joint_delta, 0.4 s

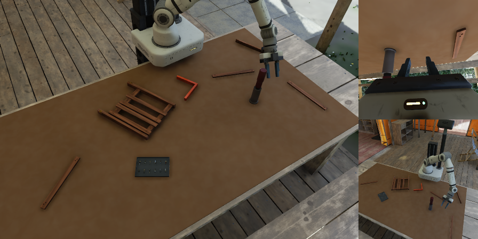R joints -47 48 101 -75 41 -49, 576 342 847, 63 -25 -73, 35 93 -1, 40. Torso joints 495. Base. Camera 1200 -693 1849, -51 35 -78, 56 83 1

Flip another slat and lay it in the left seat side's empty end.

R475551411376460480500 B500500500
